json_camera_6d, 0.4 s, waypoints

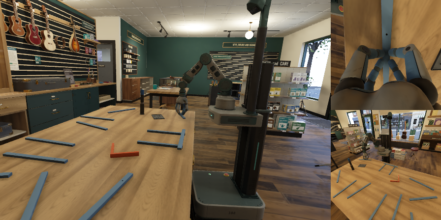R 146 30 1607, -4 98 21, -81 -16 57, 22, tips 0 -18 156, 23 0 155, 0 22 155, -19 0 155. Base. Camera 398, 4 -98 -21
{"arm": {"position": [0.146, 0.030, 1.607], "rotation": [-0.585, 0.152, -0.797, -0.810, -0.156, 0.565], "gripper": 0.022, "thumb": [0.000, -0.018, 0.156], "index": [0.023, 0.000, 0.155], "middle": [0.000, 0.022, 0.155], "ring": [-0.019, 0.000, 0.155]}, "base": [0.000, 0.000, 0.000]}

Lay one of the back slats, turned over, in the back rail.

{"arm": {"position": [0.128, -0.003, 1.557], "rotation": [-0.584, 0.147, -0.798, -0.811, -0.153, 0.565], "gripper": 0.007, "thumb": [0.000, -0.008, 0.150], "index": [0.006, 0.000, 0.147], "middle": [0.000, 0.007, 0.147], "ring": [-0.004, 0.000, 0.147]}, "base": [0.000, 0.000, 0.000]}
